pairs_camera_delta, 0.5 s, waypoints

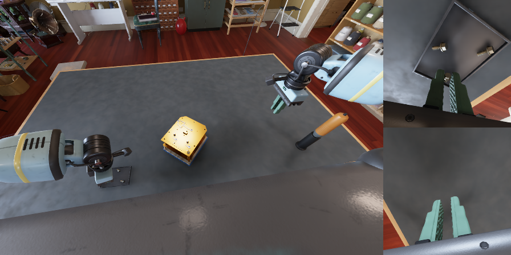R 349 -77 567, 0 58 82, -12 -81 57, 14. L -341 203 553, -29 65 70, 43 74 -51, 11. Camera 592, 0 -57 -82

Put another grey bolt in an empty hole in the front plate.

R: position x=+0 y=+0 z=+0 | L: position x=+107 y=-92 z=-17 rotation rx=+17.1 ry=+22.1 rz=-19.1 grip=-11
